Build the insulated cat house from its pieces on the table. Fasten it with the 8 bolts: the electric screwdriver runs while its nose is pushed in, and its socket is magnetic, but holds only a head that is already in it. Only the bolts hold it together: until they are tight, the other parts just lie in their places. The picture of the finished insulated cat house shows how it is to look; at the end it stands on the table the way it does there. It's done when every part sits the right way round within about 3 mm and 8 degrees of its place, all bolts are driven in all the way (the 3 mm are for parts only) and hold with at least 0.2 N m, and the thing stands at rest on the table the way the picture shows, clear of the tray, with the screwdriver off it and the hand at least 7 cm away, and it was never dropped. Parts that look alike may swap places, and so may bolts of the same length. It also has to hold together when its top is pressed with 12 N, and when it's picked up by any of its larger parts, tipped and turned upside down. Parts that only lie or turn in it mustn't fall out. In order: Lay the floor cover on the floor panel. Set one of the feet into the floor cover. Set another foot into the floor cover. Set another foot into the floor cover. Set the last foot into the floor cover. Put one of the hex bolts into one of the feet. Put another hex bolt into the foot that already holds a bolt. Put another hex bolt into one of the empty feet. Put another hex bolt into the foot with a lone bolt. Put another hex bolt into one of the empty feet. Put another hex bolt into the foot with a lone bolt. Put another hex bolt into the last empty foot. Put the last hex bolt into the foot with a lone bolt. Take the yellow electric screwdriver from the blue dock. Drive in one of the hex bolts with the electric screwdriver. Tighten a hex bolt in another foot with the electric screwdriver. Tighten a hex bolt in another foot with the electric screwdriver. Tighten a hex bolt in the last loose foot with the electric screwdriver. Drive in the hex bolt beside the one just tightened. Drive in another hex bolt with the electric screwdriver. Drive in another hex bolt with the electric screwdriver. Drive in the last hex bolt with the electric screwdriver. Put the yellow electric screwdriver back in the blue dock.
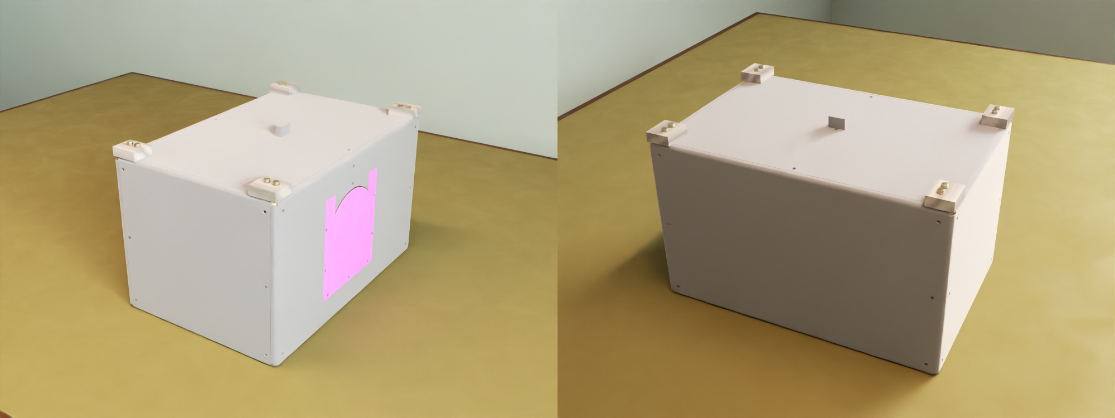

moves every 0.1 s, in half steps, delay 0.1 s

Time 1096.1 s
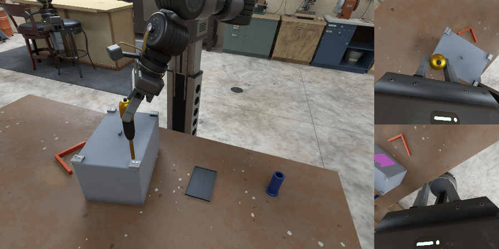C536 R357586500513597480427522564039e330511571 L463581363453588490479500598034e534522418

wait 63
L500496500
L494494501
L487490503500496500500
L471486507500492500500
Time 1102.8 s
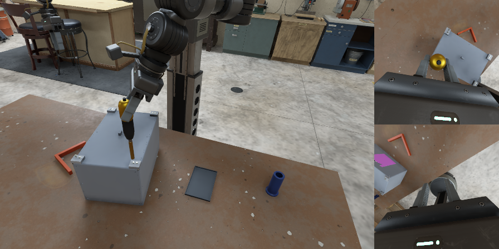C536 R357586500513597480427522564039e330511571 L462580363453588490479500598034e533521418

L451480509500488500500
L430478512500486500500
L416478513498482499500
L408486517498480499500
